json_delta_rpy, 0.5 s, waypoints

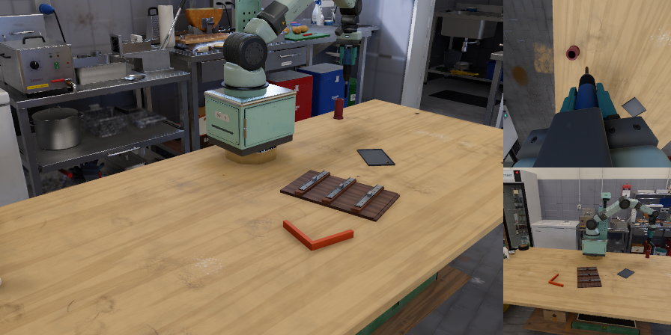R -31 568 269, 3 1 -100, 94 33 3, 36. Camera 1220 -1065 647, -69 60 -40, 66 75 0

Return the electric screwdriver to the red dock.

{"arm": {"position": {"x": -51.3, "y": 29.3, "z": -14.2}, "rotation": {"roll": -0.1, "pitch": 1.0, "yaw": 2.3}, "grip": 0.00}}
